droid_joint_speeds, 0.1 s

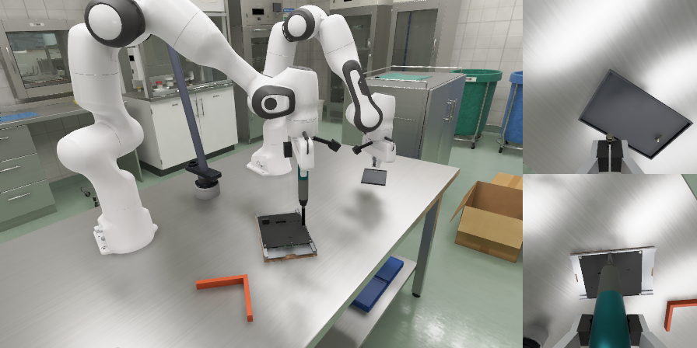R joints 24 10 21 125 -5 46 2, 459 25 221, 0 1 -100, 71 -71 0, 31. L joints 7 15 -25 147 30 22 9, 473 514 77, 2 -8 -100, -80 59 -6, 2. Camera 964 -655 585, -64 65 -41, 73 69 -5

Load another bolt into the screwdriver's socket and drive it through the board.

[0.00, 0.00, 0.00, 0.00, 0.00, 0.00, 0.00, 1.00, 0.02, -0.21, 0.36, 0.19, 0.70, 0.13, 0.07, 1.00]
